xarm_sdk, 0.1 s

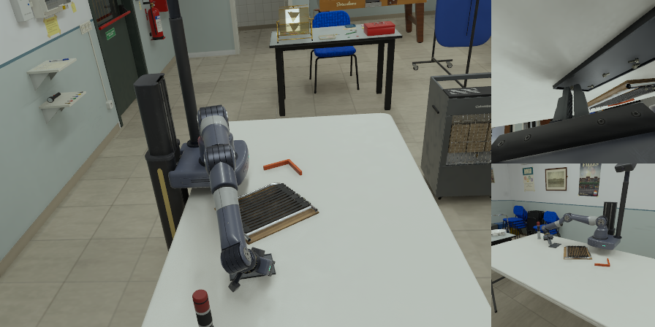R 275 -506 24, 30 64 -71, -91 42 0, 6. Base. Camera 399 -1564 986, -13 87 -48, 99 9 -10
arm.set_servo_cartesian([275.0, -506.0, 24.5, 179.7, 45.1, -115.3])
arm.set_gripper_position(47)
base.move(0.0, 0.0, 0.0)

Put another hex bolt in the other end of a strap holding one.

arm.set_servo_cartesian([275.8, -498.9, 34.7, 177.1, 45.3, -117.6])
arm.set_gripper_position(1)
base.move(0.1, 0.1, 0.0)
